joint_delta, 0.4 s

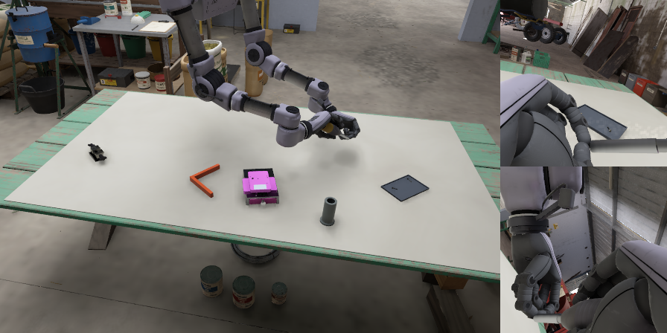R joints 10 -5 75 85 -57 -124, 540 1 167, 66 51 -56, -2 75 66, 24, tips 14 25 124, 22 64 125, 5 64 125, -12 59 122, -31 59 109. L joints 11 -6 65 68 -20 -22, 588 74 102, 41 -73 -55, -91 -35 -21, 0, tips 16 -42 108, 21 -52 109, 5 -44 68, -12 -41 60, -28 -39 54. Torso joints 605. Base. Camera 782 -1186 827, -36 73 -58, 89 45 1

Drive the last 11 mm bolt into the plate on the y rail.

R500499501499501501485t504539484i499482494m500484492r500500500l500500500 L504503493512500490501t501498499i500502499m500500499r500500500l500500500 B500500500
